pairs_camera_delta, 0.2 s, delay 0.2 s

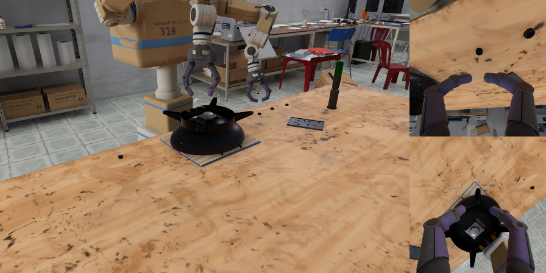R -13 -146 1009, -4 97 22, -99 -7 14, 46, tips 0 -31 146, 0 31 147. L 258 -159 1433, 17 99 -1, 93 -15 32, 19, tips 0 19 130, 0 -17 130. Base. Camera 542, 0 -90 -43

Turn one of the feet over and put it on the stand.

R: position x=+0 y=+0 z=+0 rotation rx=+0.1 ry=+0.0 rz=-0.1 grip=+1 index index_x=+0 index_y=+0 index_z=+0 | L: position x=+2 y=+7 z=+9 rotation rx=+22.9 ry=-4.3 rz=+7.1 grip=+3 thumb thumb_x=+0 thumb_y=+1 thumb_z=+1 index index_x=+0 index_y=-2 index_z=+1 | base forward=+0 left=+0 turn_left=+0.0
